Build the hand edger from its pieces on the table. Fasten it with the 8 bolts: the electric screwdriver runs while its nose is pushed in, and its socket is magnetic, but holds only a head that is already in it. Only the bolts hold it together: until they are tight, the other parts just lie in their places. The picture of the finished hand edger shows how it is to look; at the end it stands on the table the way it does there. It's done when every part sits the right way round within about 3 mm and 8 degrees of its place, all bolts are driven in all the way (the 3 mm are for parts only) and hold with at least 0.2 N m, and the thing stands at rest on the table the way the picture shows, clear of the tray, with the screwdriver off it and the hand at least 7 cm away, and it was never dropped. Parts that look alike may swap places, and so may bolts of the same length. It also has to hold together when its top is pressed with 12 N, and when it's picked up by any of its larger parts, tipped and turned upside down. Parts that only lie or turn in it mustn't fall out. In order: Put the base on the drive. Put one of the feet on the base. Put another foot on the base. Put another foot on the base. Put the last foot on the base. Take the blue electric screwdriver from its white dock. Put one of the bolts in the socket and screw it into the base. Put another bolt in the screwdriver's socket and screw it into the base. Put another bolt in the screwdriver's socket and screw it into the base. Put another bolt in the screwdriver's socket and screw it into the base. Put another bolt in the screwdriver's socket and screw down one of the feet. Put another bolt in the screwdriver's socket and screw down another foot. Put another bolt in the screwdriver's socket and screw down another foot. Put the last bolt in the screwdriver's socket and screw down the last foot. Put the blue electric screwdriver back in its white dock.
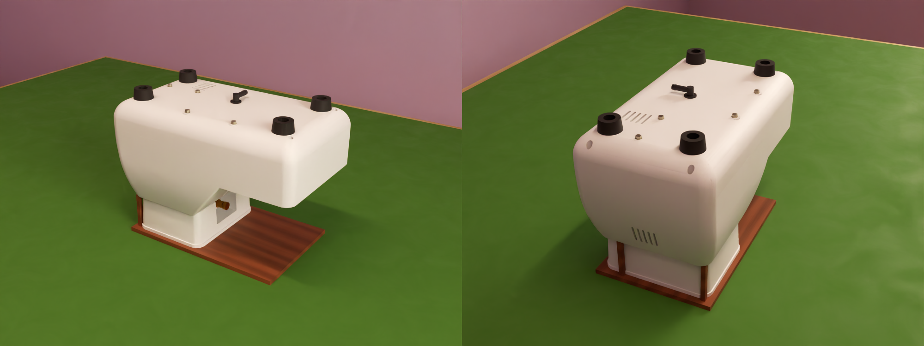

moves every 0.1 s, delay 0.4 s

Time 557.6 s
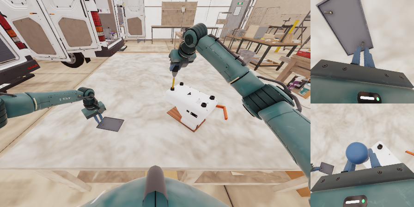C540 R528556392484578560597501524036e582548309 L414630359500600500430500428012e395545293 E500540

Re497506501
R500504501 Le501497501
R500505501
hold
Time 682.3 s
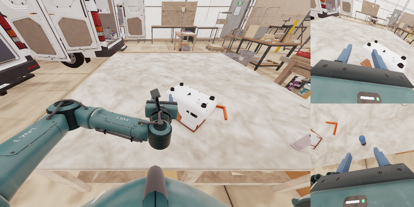C540 R696557296500578562600500501066e634521221 L510568345508513599600499492060e432561308 E500540

hold
hold
hold
hold
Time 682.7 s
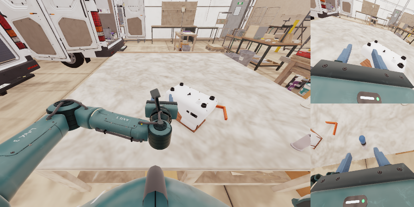C540 R696557296500578562600500501066e634521221 L510568345508513599600499492060e432561308 E500540

done
